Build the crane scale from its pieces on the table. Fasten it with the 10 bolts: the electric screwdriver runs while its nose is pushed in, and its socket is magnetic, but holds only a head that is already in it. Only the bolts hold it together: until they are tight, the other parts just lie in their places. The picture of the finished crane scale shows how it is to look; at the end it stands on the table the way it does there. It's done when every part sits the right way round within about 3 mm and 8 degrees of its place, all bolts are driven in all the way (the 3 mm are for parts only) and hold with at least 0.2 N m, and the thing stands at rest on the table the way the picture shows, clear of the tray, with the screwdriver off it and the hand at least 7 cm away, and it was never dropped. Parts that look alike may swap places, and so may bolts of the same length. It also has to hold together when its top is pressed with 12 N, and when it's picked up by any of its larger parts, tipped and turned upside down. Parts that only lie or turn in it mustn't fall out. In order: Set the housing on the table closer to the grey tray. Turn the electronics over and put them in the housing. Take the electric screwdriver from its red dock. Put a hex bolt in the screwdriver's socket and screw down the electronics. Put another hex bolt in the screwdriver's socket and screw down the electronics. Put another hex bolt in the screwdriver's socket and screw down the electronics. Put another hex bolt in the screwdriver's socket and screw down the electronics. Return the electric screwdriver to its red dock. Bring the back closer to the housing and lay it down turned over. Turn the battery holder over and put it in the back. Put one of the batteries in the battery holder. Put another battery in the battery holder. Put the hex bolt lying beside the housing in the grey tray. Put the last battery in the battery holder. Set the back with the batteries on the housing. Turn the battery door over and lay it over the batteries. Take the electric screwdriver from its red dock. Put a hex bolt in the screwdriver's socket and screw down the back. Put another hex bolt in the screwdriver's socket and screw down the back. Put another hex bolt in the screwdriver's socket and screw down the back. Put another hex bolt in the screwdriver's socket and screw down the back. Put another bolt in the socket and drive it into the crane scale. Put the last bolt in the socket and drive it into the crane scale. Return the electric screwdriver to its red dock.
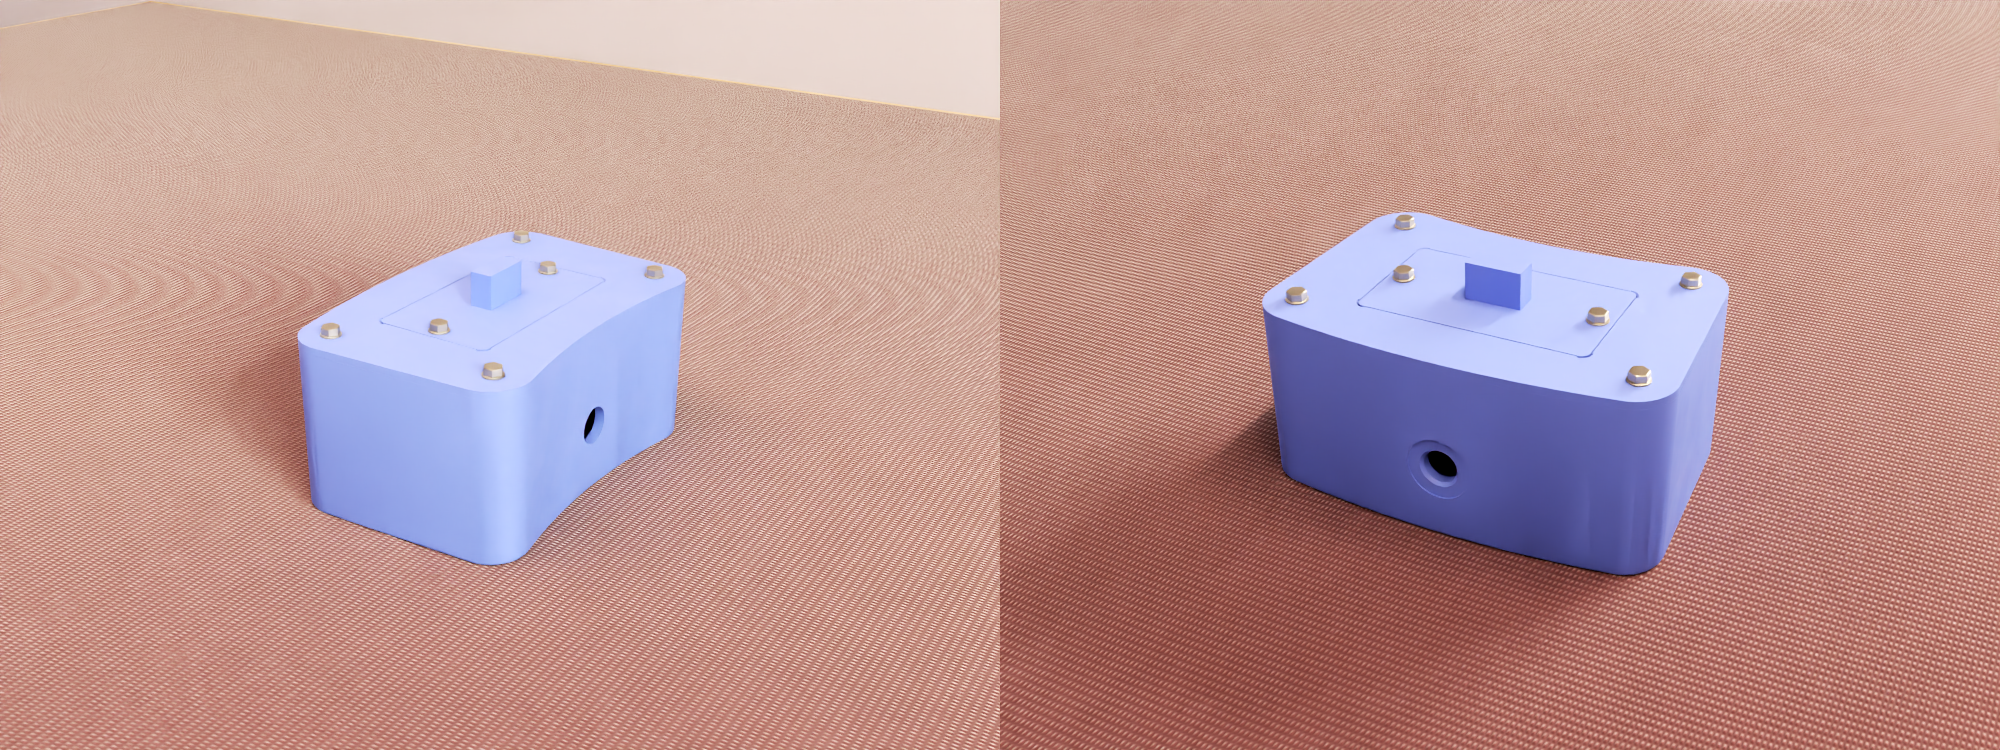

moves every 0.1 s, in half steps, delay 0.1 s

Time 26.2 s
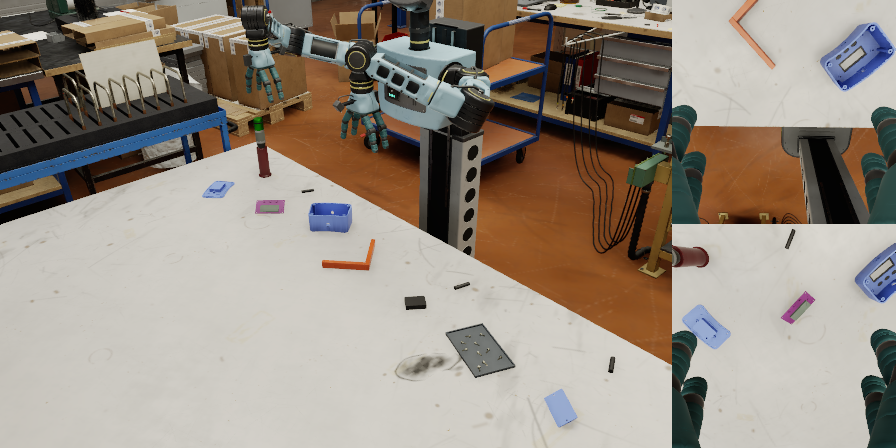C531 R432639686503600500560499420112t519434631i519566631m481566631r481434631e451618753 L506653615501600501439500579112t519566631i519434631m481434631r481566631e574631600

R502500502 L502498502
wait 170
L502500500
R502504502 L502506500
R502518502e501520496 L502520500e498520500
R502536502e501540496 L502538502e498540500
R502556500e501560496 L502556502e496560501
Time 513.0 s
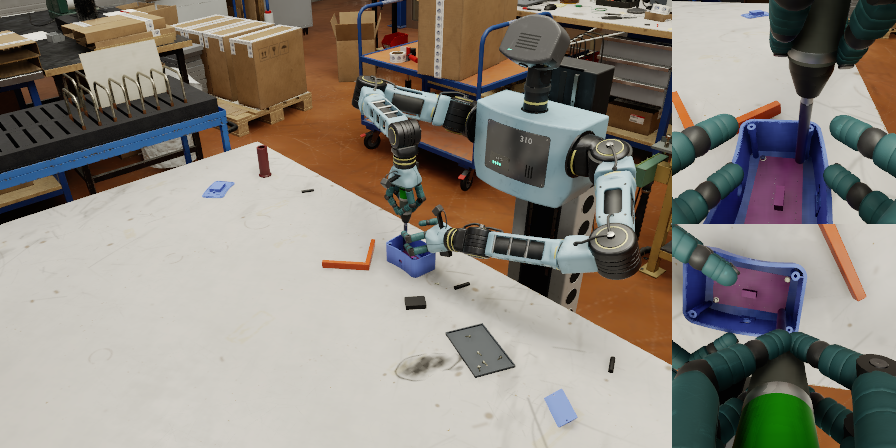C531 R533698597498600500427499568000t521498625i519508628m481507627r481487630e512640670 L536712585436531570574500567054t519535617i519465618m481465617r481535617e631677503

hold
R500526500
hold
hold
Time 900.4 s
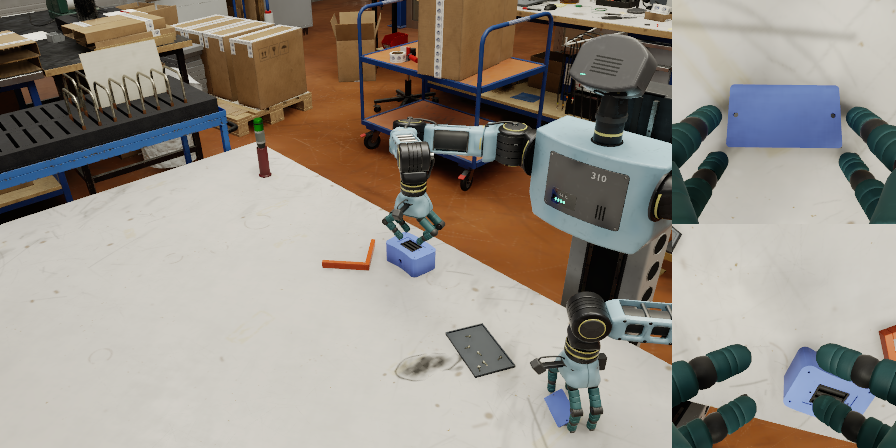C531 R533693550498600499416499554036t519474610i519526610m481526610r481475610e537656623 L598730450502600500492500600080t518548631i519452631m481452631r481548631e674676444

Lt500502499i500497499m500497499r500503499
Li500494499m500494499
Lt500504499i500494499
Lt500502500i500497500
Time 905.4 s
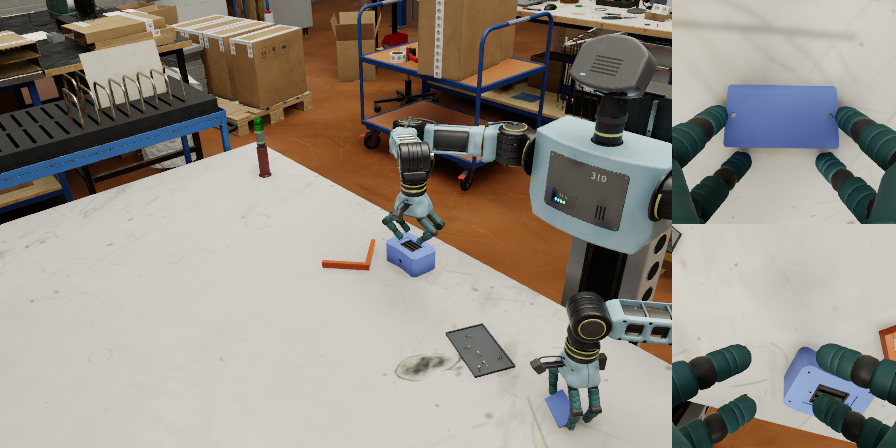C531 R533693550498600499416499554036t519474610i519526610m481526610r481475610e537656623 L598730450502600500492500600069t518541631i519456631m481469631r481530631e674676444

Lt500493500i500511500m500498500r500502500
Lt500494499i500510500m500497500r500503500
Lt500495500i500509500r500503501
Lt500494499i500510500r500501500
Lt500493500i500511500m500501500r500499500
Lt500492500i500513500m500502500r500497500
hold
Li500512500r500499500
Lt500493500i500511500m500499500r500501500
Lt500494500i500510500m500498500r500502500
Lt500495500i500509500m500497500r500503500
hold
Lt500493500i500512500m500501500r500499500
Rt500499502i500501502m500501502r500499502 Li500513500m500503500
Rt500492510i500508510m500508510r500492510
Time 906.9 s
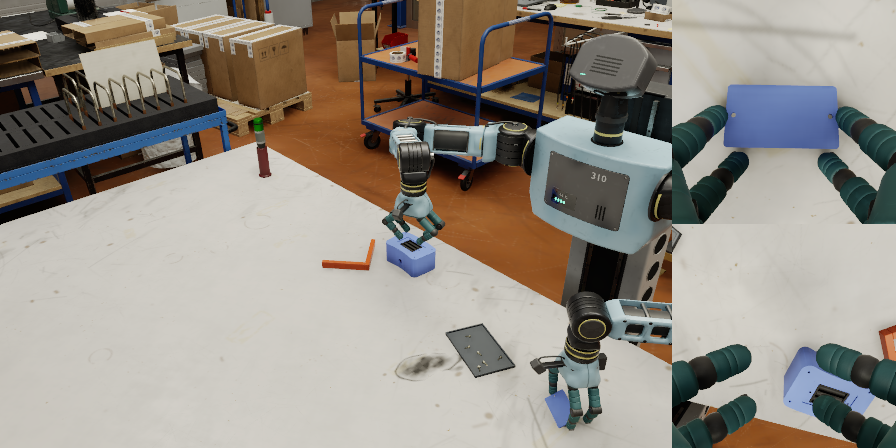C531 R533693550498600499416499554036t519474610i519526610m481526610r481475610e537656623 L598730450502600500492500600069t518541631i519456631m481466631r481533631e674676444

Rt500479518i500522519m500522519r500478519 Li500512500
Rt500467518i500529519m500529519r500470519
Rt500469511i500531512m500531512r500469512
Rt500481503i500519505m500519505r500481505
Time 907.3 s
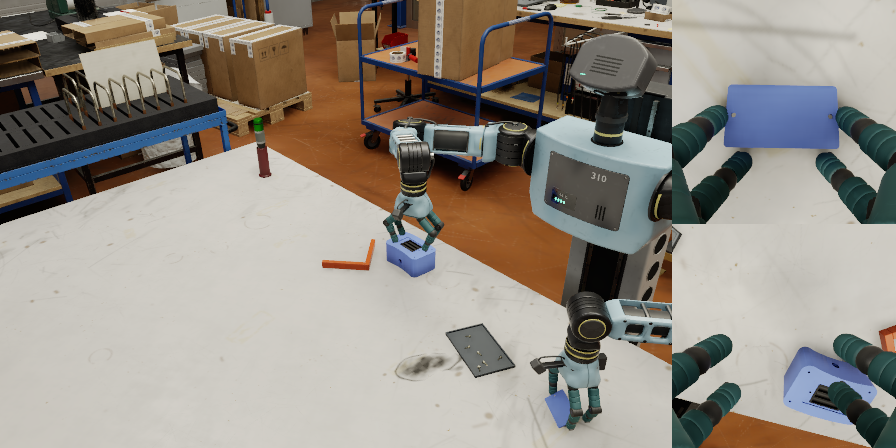C531 R533693550498600499416499554063t519460625i519539624m481539624r481462623e537656623 L598730450502600500492500600069t518541631i519456631m481469631r481532631e674676444

Rt500492500i500512500m500512500r500488501
hold
hold
hold
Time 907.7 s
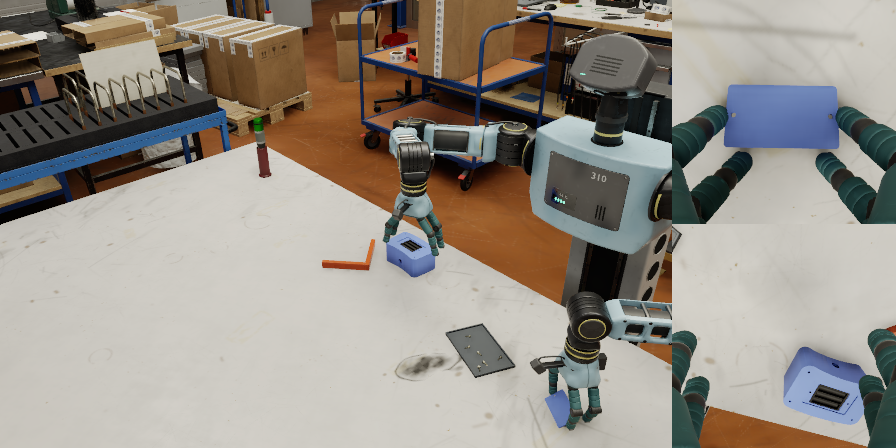C531 R533693550498600499416499554112t519434631i519565631m481565631r481435632e537656623 L598730450502600500492500600069t518541631i519456631m481469631r481532631e674676444

Li500511500m500499500
Lr500501500
Li500510500m500498500
hold
Li500511500m500499500
Li500512500m500501500r500499500
Lt500492500i500513500m500502500r500498500
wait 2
Li500512500m500500499r500500499
Lt500494500i500511500m500498500r500502500
Li500510500r500503500
hold
Lt500492499i500512500m500501500r500499500
Li500513500m500502500r500497500
hold
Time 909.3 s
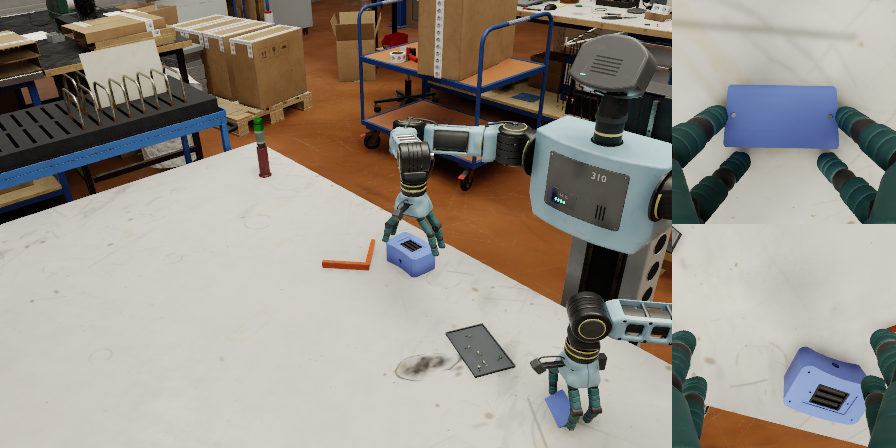C531 R533693550498600499416499554112t519434631i519566631m481565631r481434632e537656623 L598730450502600500492500600069t518541631i519456631m481468631r481533631e674676444

Lm500501500r500499500
Lt500494500i500510500m500498500r500502500
Lt500495500i500509500m500496500r500504500
Lt500496500i500507500m500495500r500505500
Li500508500
Lt500493500i500512500m500502500r500499500
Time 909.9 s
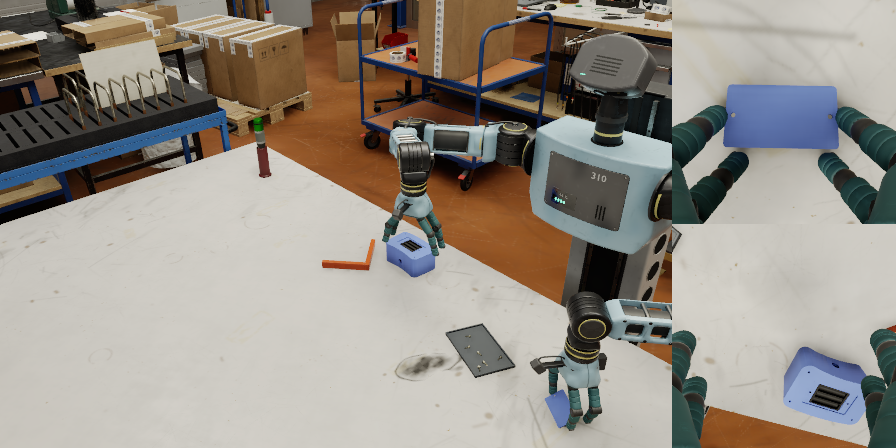C531 R533693550498600499416499554112t519434631i519566631m481565631r481434632e537656623 L598730450502600500492500600070t518541631i519455631m481465631r481534631e674676444

Lt500492500i500514500m500505500r500496500
Lr500495500
Rt500501500 L502492500
L502474500i500512500m500501500r500499500
L500448502t500494500i500510500m500498500r500502500
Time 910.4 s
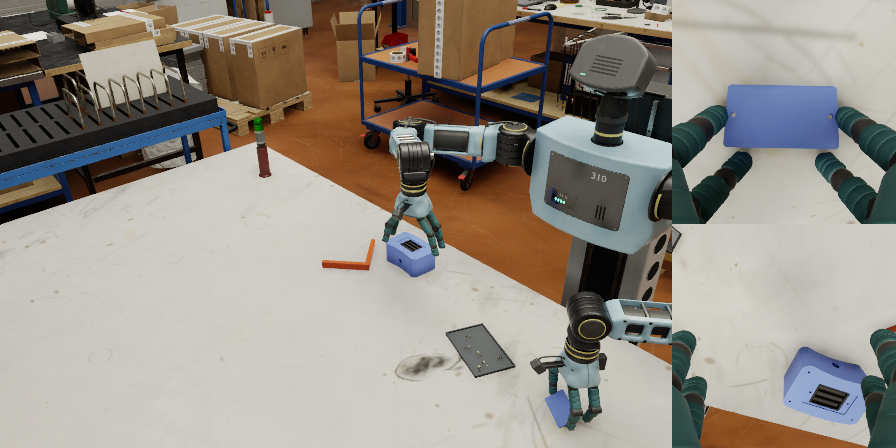C531 R533693550498600499416499554112t519434631i519566631m481565631r481434632e537656623 L598729450502600500492500600069t518541631i519456631m481469631r481531631e674676444

L498420502t500495500i500509500m500496500r500504500
L498400502t500496500i500508500m500495500r500505500
L499388506t500495500i500509500m500498500r500502500
L498392512506494501500t500492500i500513500m500503500r500497500
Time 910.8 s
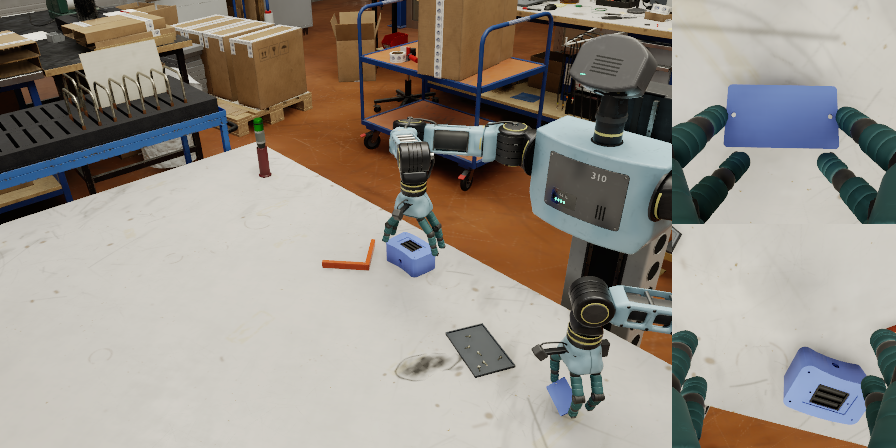C531 R533693550498600499416499554112t519435631i519566631m481565631r481434632e537656623 L597719450502600500492500600069t518541631i519456631m481466631r481533631e673672443

L494414521519476506500
L488442530534458513500i500514499
L481462537548442517500t500492499i500513499
R505498497496494499500t500505500i500495500m500495500r500505500 L477474544555434519500i500512500
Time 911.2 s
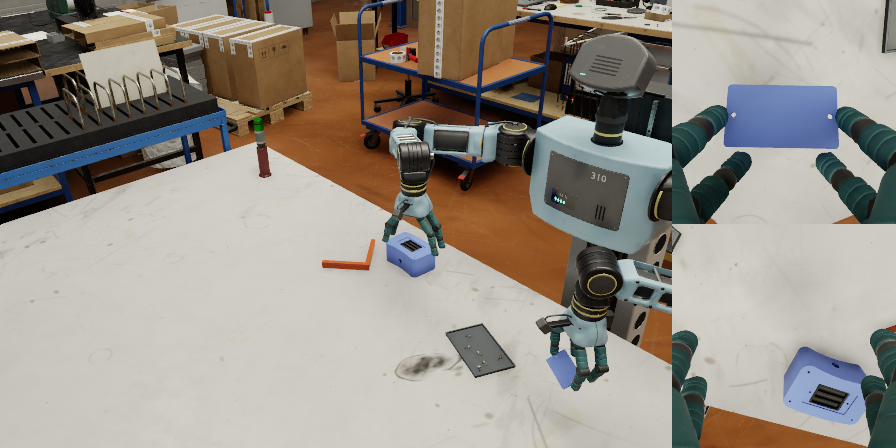C531 R533693550498600499416499554112t519435631i519566631m481565631r481434632e537656623 L596705452500600505486495599069t518541631i519456631m481468631r481532631e672669443

R512492488486480499500 L474478548557430519500t500493500i500510500m500498500r500501500
R520488479476464497500t500511500i500488500m500488500r500511500 L474480550560430518500t500495500i500509500m500496500r500503500e542510502
R530484469466450495500t500511500i500489500m500488500r500510500 L472480552565434513500t500496500i500508500m500495500r500505500
R535480464458442496500t500511500i500489500m500489500r500510500 L472480552570438505500
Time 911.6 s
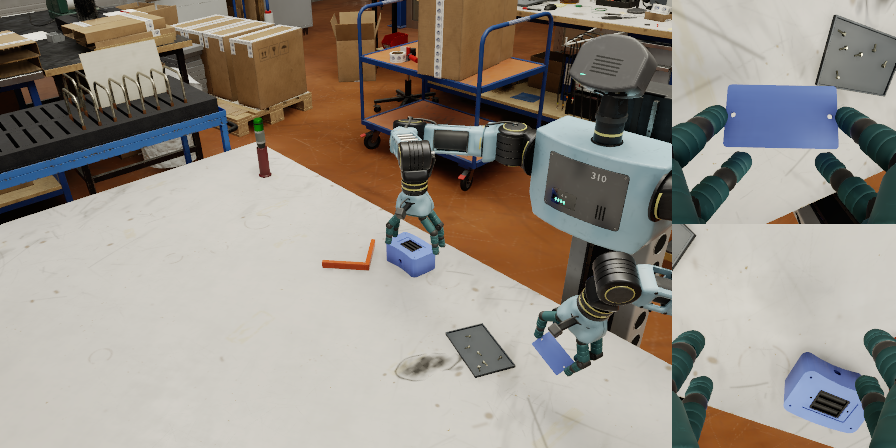C531 R534692548499600493411502546103t519441632i519560631m481559631r481440632e538657624 L592700461480592533451461578069t518541631i519456631m481468631r481531631e677671443

R537476458454438495500t500511499i500489499m500489499r500509499 L470480551575442500500t500494500i500511500m500501500r500499500
R537474456454434495500t500511500i500489500m500489500r500509499 L470482551578444497500t500492500i500513500m500504500r500496500
R537478456454434495500t500511500i500489500m500488500r500510499 L471484554578446495500i500514500m500505500
R539480457451434499500t500512500i500488500m500488500r500511500 L472484552579448493500
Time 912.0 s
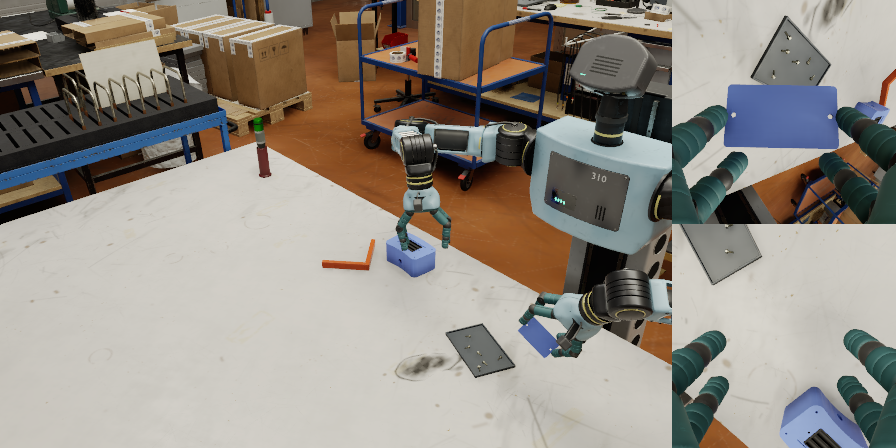C531 R539689541507596472402512513074t519456631i519546631m481546631r481452631e539658628 L586697470464574557432437538069t518541631i519456631m481466631r481533631e681673444

R541480455446436508500t500512500i500488500m500488500r500512500 L471484554582454489500i500512500m500501500
R542478453440438515500t500512500i500488500m500488500r500512500 L471484554584462486500t500493500i500511500m500499500r500501500
R540476453435440518500t500507500i500488500m500488500r500512500 L472486552589470485500t500494500i500509500m500497500r500503500
R538478452435440520500t500505500i500495500m500495500r500512500 L472486552589476481500t500495500i500508500m500496500r500504500
